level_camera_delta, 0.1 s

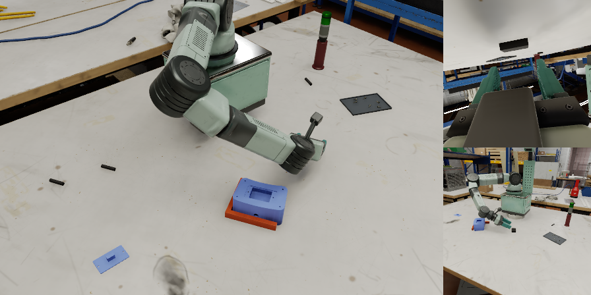R 256 760 919, 36 48 80, -91 0 42, 64. Camera 816, 0 65 76, 100 0 0

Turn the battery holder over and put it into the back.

R502518503505500498500
